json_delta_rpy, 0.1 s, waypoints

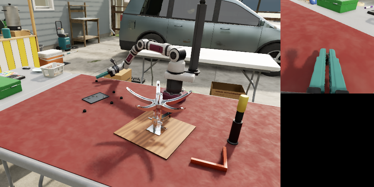R -53 -613 37, 68 -66 -31, -70 -71 -2, 6. Camera 1217 218 557, -86 -32 -40, -36 93 3

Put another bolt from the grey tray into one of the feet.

{"arm": {"position": {"x": 1.2, "y": 0.9, "z": -5.6}, "rotation": {"roll": 0.1, "pitch": 0.0, "yaw": 0.3}, "grip": 0.00}}
